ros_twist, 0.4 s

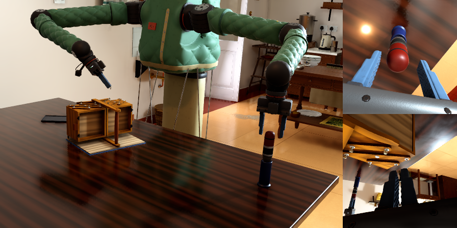R 617 86 226, -26 60 -75, -79 -59 -20, 6. L 650 925 202, 0 0 -100, -26 97 0, 59. Camera 1955 1449 631, -78 -57 -27, -60 80 5

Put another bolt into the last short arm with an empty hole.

right_twist: {linear: {x: -0.038, y: 0.141, z: -0.059}, angular: {x: -0.07, y: 0.46, z: -0.22}}
right_gripper: {position: 0.000}
left_twist: {linear: {x: 0.001, y: 0.000, z: -0.001}, angular: {x: 0.00, y: 0.00, z: 0.00}}
left_gripper: {position: 0.059}
